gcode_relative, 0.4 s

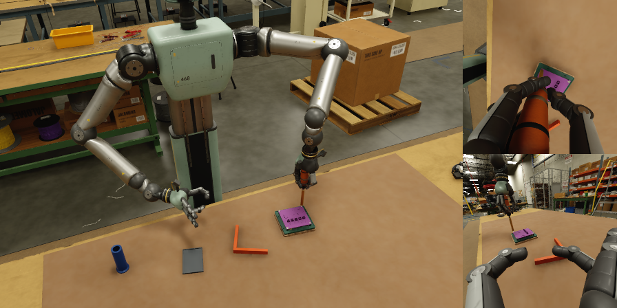R 413 -88 150, 57 82 -4, 82 -57 -1, 36, tips 0 -28 129, 23 103 129, 0 26 131, -23 103 129. L 469 308 163, -6 -4 -100, 98 20 -7, 22, tips 0 18 145, 23 8 143, 0 -22 147, -23 6 142. Base. Camera 1501 -323 1190, -77 25 -59, 34 94 -5

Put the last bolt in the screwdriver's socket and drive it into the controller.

T1 G91 G1 X0.0 Y0.0 Z0.0 A0.0 B0.0 C0.0 S36.1
T2 G91 G1 X0.4 Y-0.5 Z-2.0 A0.0 B0.0 C0.0 S6.7
T2 M100 (index) 0.0 2.2 -2.2
